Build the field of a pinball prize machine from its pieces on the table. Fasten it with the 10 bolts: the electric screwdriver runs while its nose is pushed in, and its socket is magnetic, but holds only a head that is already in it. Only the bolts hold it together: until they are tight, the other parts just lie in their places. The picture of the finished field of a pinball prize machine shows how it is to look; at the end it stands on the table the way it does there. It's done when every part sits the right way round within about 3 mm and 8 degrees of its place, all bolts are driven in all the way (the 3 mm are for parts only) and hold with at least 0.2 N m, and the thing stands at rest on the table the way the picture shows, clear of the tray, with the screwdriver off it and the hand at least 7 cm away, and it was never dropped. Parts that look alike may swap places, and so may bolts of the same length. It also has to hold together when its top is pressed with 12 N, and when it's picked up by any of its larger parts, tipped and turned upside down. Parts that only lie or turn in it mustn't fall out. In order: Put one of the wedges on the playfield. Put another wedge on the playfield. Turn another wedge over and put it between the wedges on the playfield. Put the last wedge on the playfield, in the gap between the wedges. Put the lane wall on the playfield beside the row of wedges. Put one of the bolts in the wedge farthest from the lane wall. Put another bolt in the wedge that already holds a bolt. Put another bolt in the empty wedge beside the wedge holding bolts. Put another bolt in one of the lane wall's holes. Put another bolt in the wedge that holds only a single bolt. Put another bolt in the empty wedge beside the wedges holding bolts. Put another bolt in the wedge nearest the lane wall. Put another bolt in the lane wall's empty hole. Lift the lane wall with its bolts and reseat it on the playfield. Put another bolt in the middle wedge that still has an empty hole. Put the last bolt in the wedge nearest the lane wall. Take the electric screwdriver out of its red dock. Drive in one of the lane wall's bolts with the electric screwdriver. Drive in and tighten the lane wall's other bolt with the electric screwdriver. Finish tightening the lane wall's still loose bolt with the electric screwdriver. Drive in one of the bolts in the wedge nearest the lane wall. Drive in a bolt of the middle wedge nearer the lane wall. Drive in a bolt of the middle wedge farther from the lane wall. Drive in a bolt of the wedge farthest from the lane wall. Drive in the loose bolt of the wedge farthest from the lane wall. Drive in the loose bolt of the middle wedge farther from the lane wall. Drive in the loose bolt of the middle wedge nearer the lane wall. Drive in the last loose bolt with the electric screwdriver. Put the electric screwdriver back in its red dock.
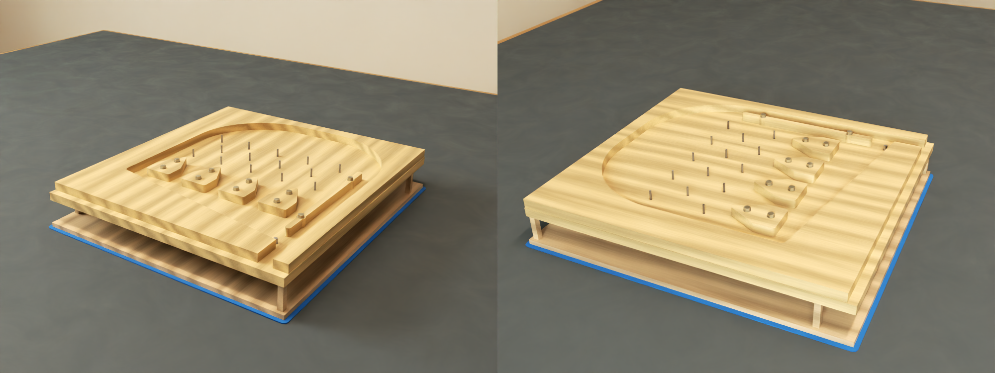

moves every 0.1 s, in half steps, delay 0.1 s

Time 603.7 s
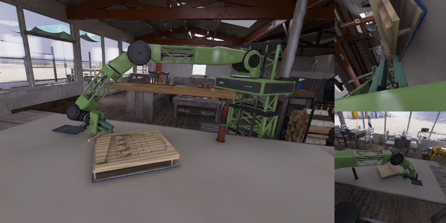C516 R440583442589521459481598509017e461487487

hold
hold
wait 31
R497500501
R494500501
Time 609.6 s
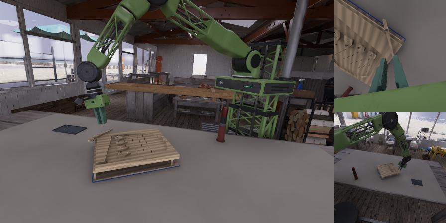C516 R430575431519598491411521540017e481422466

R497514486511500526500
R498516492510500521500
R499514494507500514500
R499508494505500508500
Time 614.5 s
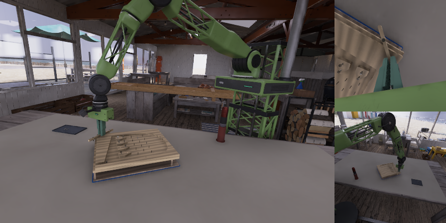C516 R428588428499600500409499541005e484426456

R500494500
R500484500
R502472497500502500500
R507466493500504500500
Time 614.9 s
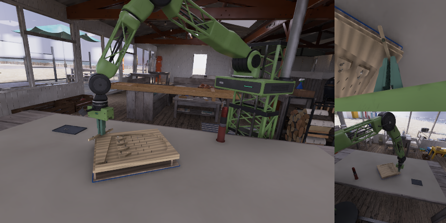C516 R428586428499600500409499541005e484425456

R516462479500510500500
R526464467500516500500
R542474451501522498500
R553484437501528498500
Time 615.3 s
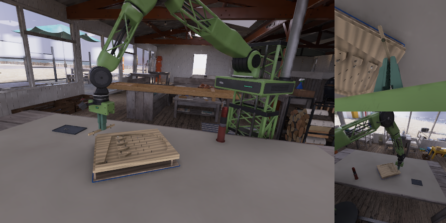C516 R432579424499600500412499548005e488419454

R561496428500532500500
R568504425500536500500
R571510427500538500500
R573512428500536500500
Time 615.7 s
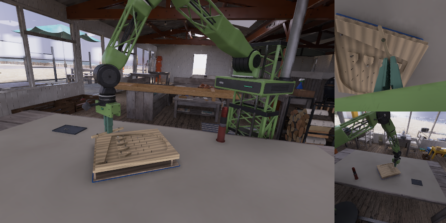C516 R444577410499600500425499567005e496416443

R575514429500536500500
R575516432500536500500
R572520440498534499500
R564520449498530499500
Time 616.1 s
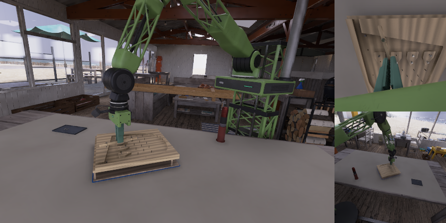C516 R460580394499600500446499584005e505416430

R551520459501524498500
R541518467501520498500
R525512480500512500500
hold
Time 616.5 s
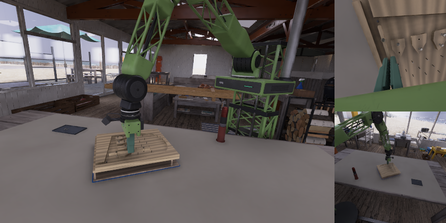C516 R471584385500600501463499593005e511418422

hold
R499500502
hold
hold
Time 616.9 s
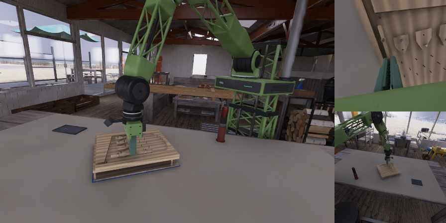C516 R473585384500600500465500594005e512418421

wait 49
R500502500
R500504500
R500508500
R500510500
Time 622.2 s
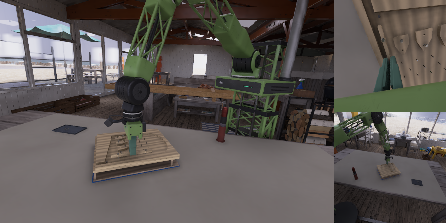C516 R473585384500600500465500594005e512419421

R500510500
R500508500
R500506500
hold
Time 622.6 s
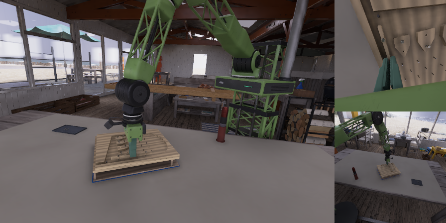C516 R473587384500600500465500594005e511420420

hold
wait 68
R501500498
hold
hold
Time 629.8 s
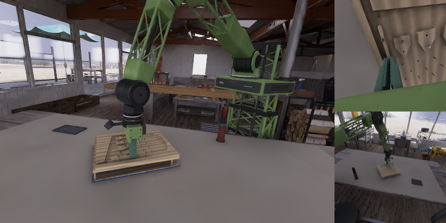C516 R473588384500600500465500594005e511421420

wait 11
R500502500
hold
R500504500
hold
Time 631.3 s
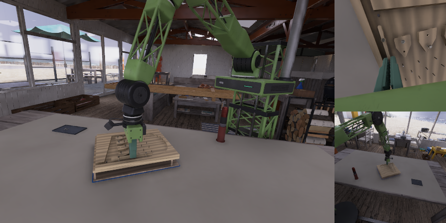C516 R473588384500600500465500594005e511421420

R500504500
R500504500
R500506500
hold
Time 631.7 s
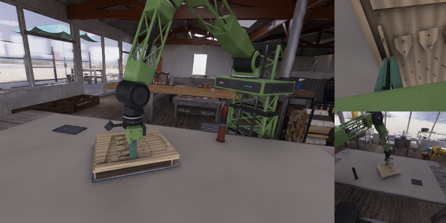C516 R473589384500600500465500594005e511422420

R500504500
R500504500
R500506500
hold
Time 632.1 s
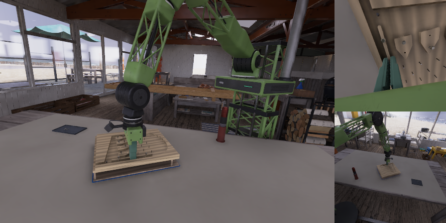C516 R473590384500600500465500594005e511422419

hold
hold
hold
hold
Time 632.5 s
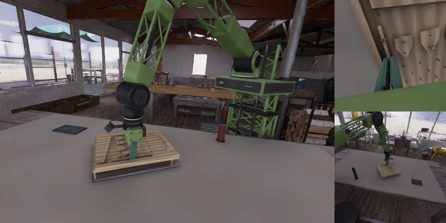C516 R473590384500600500465500594005e511423419

hold
hold
hold
hold
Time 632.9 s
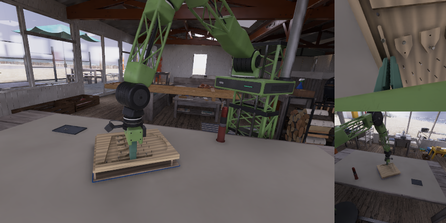C516 R473590384500600500465500594005e511423419

hold
hold
hold
hold
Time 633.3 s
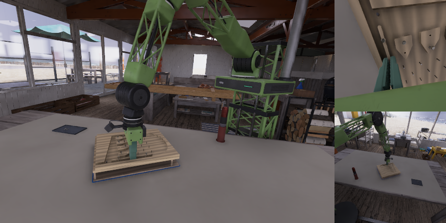C516 R473590384500600500465500594005e511423419

hold
hold
hold
hold
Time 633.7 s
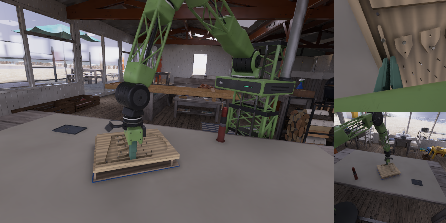C516 R473590384500600500465500594005e511423419

hold
hold
hold
hold
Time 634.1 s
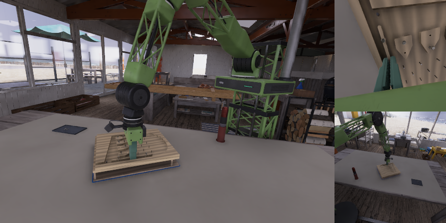C516 R473590384500600500465500594005e511423419

hold
hold
hold
hold
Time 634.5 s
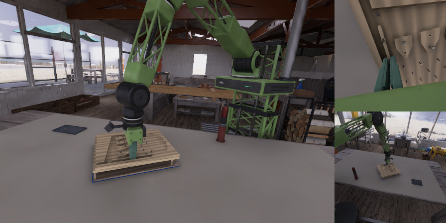C516 R473590384500600500465500594005e511423419

hold
hold
hold
hold
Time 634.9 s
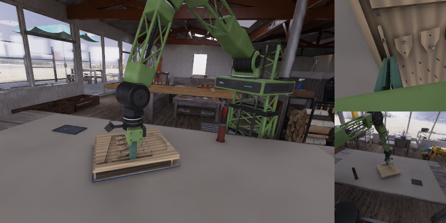C516 R473590384500600500465500594005e511423419

hold
hold
hold
hold
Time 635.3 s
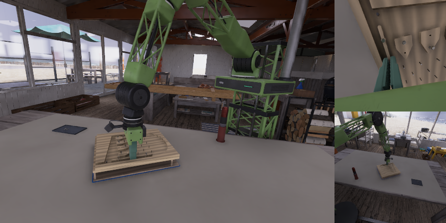C516 R473590384500600500465500594005e511423419

hold
hold
hold
hold
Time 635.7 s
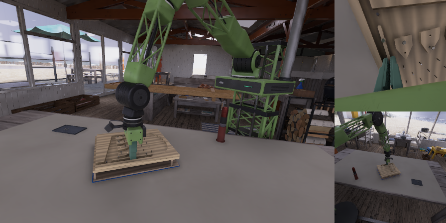C516 R473590384500600500465500594005e511423419

hold
hold
hold
hold
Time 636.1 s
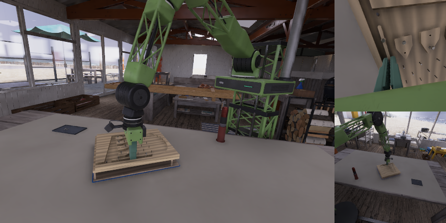C516 R473590384500600500465500594005e511423419

hold
hold
hold
hold
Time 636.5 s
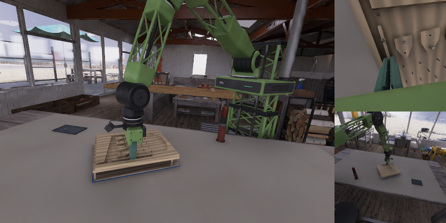C516 R473590384500600500465500594005e511423419

hold
hold
hold
hold
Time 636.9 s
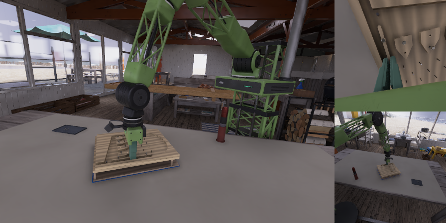C516 R473590384500600500465500594005e511423419

hold
hold
hold
hold
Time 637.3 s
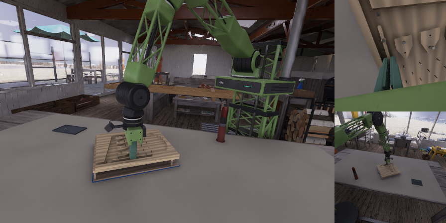C516 R473590384500600500465500594005e511423419

hold
hold
hold
hold
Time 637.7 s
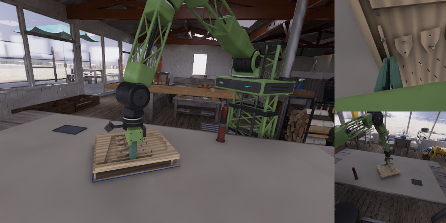C516 R473590384500600500465500594005e511423419

hold
hold
hold
hold
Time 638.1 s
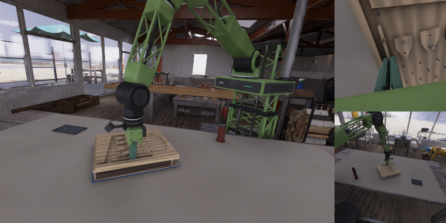C516 R473590384500600500465500594005e511423419

hold
hold
hold
R500502500501500498514
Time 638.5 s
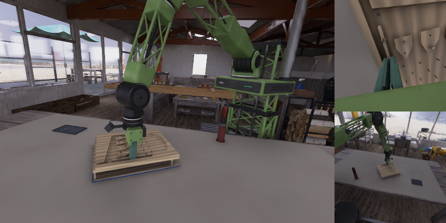C516 R473590384500600500465500594005e511423419

R500502500501500498505
hold
hold
hold
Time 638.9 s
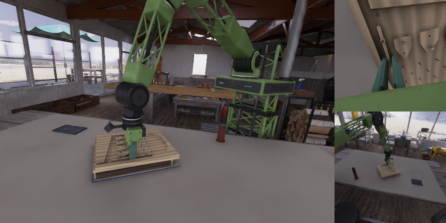C516 R473590384501600501465499594011e510423419

hold
hold
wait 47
R500498500
R500492500
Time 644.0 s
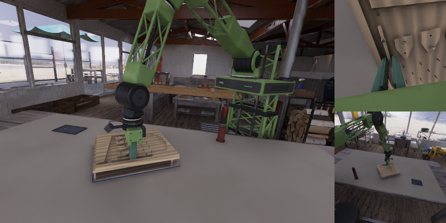C516 R473590384500600501465499594011e511423419

R500486500
R500476500
R500468500
R500460500
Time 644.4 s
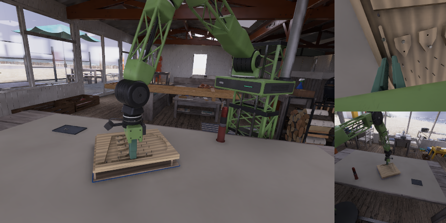C516 R473587384500600501465499594011e511421420

R500456500
R500460500
R500466500
R500478500
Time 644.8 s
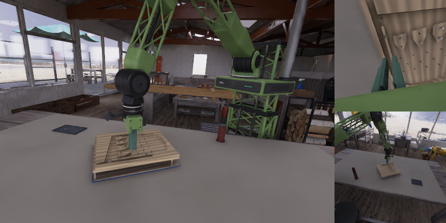C516 R473578384500600501465499594011e514414422

R500492500
hold
hold
hold
